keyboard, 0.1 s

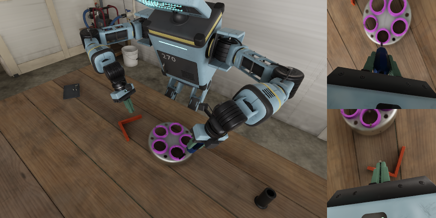R -137 605 664, 34 91 -24, -56 0 -83, 2. L 139 537 405, -30 93 20, 94 26 22, 33. Base. Camera 713, 3 67 75, 100 -4 0

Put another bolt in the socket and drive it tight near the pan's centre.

R> x2 L> d5 f2 s3 i1 j2 x33
